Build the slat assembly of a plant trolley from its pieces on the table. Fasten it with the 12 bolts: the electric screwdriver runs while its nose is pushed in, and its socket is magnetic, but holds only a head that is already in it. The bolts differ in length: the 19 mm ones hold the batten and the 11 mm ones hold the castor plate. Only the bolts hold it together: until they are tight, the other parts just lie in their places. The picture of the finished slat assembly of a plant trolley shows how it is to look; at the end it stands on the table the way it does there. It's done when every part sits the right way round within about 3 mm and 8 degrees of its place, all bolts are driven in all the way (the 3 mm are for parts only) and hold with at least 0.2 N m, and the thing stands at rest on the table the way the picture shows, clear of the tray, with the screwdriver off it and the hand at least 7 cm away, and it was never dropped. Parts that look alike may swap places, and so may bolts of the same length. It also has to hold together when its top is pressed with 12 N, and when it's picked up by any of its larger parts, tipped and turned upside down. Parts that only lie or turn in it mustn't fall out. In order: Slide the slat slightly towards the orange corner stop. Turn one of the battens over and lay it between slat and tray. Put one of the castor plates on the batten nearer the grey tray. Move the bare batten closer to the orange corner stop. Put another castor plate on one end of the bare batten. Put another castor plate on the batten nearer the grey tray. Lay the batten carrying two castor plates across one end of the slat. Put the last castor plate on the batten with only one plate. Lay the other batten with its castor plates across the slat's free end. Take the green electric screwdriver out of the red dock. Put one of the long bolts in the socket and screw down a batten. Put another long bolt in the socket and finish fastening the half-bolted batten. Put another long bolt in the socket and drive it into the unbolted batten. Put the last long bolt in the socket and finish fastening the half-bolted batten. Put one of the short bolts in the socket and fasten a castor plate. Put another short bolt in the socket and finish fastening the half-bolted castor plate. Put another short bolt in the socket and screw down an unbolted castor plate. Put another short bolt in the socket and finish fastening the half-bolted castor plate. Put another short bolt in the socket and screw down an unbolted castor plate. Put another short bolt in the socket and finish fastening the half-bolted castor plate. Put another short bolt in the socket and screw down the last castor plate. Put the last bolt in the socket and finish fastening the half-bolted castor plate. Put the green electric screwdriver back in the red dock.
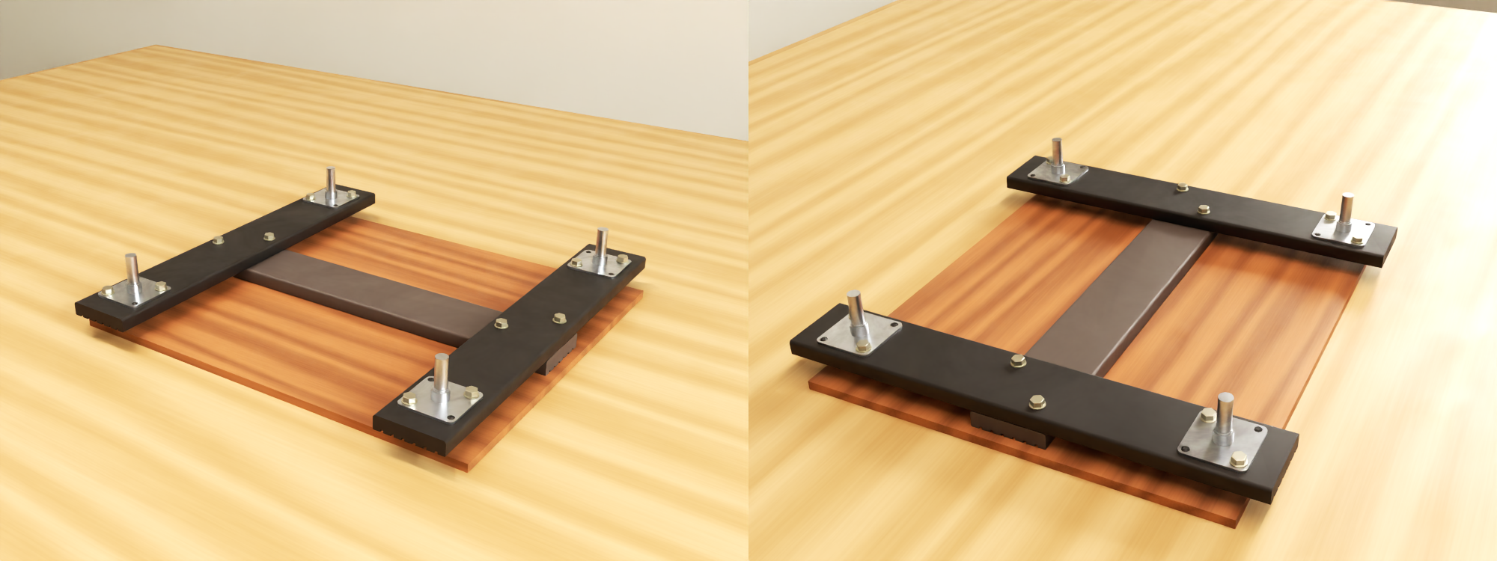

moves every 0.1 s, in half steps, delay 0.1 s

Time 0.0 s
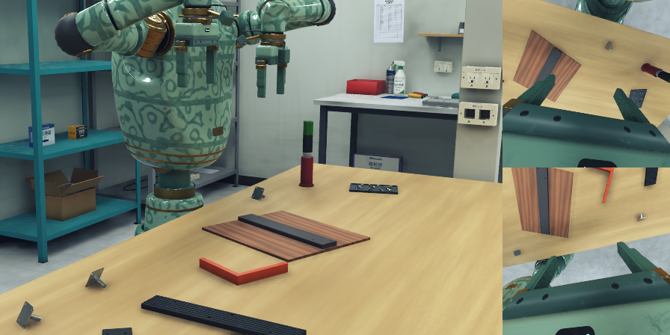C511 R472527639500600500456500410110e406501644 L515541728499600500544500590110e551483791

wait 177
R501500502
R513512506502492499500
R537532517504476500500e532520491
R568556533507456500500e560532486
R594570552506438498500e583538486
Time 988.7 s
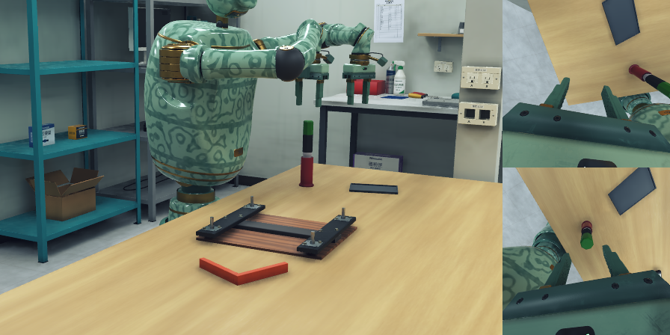C511 R546556804500600500581500441060e525520737 L590558841500600500422500437060e564503909

done
